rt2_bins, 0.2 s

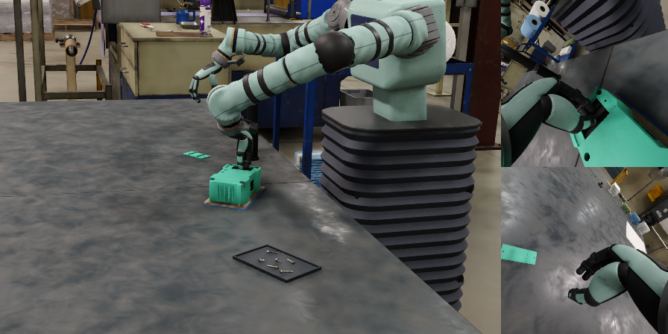R 491 -300 151, 0 0 -100, 100 0 0, 24, tips 13 21 105, 20 57 105, 5 58 105. L 477 167 67, 0 0 -100, 58 81 0, 2, tips 13 -32 104, 20 -47 106, 5 -47 105. Base. Camera 894 1883 566, -24 -93 -27, -97 24 3

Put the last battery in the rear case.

0 128 128 128 128 128 128 177 128 128 128 128 128 128 128 128 128 128 128 128 128 128 128 237 129 130 128 128 128 128 128 128 128 128 128 128
